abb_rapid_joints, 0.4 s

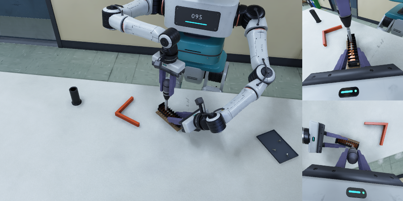R joints 100 18 -89 89 -80 94 -87, 456 -41 158, -1 0 -100, -36 -93 0, 35. L joints 67 19 -75 51 -56 86 -97, 480 6 29, -43 -70 -57, -85 52 0, 38. Torso joints 273. Base. Camera 1307 172 961, -67 -23 -70, -32 95 0
T_ROB_R: MoveAbsJ [100.3,18.3,-89.1,89.4,-79.5,94.4,-87.5], vmax, fine, tool0;
T_ROB_R: g_MoveTo 35.4;
T_ROB_L: MoveAbsJ [67.3,19.0,-75.4,51.4,-55.6,85.8,-96.6], vmax, fine, tool0;
T_ROB_L: g_MoveTo 38.4;
Set_torso [273.5];
Set_base [0.0,0.0,0.0];

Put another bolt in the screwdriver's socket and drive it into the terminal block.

T_ROB_R: MoveAbsJ [100.3,17.9,-89.2,89.6,-79.9,94.2,-86.9], vmax, fine, tool0;
T_ROB_R: g_MoveTo 25.5;
T_ROB_L: MoveAbsJ [67.3,19.0,-75.4,51.5,-55.6,85.8,-96.5], vmax, fine, tool0;
T_ROB_L: g_MoveTo 28.4;
